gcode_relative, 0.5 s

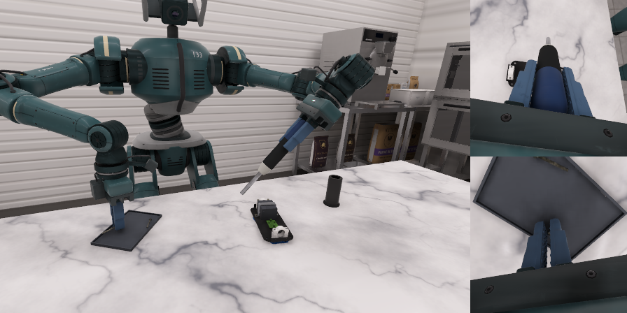R 443 -227 22, 1 0 -100, 96 27 1, 6. L 558 147 219, -22 -60 -77, -95 31 3, 31. Base. Camera 1051 -213 373, -86 40 -31, 41 91 4

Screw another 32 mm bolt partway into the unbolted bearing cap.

T1 G91 G1 X7.9 Y7.7 Z-6.2 A0.0 B0.0 C0.0 S6.4
T2 G91 G1 X0.0 Y0.0 Z0.0 A0.0 B0.0 C0.0 S0.6
